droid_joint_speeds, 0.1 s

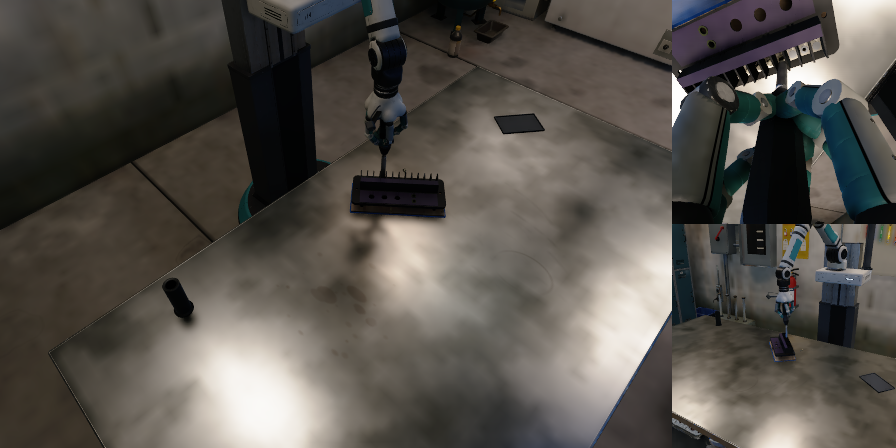R joints 18 40 109 6 32 -167, 537 -141 206, 0 5 -100, -81 58 3, 19, tips 0 -19 143, 9 -13 141, 15 1 139, 7 18 138, -22 15 139. Torso joints 832. Base. Camera 1103 -917 973, -45 47 -76, 73 69 -1

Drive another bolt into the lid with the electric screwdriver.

[0.00, 0.04, -0.02, 0.00, -0.02, -0.01, 0.97, 0.000, 0.000, 0.000, 0.000, 0.000, 0.000, 0.000, 0.000, 0.000, 0.000, 0.000, 0.000, 0.000, 0.000, 0.000, 0.000, 0.000, 0.000, 0.00]
